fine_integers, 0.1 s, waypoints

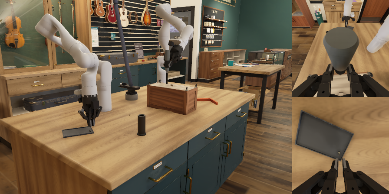R 314 -634 59, -1 1 -100, 7 100 1, 10. L 388 -63 317, 0 -77 -64, -100 0 0, 30. Camera 1226 -1304 464, -62 75 -24, 77 64 1
31436,-63382,5941,-1058,-31332,-115,1001,38750,-6330,31670,17024,-16993,7894,2999

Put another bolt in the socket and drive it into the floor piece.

31390,-63430,4759,-969,-31355,53,992,38770,-6332,31808,17068,-16961,7878,0
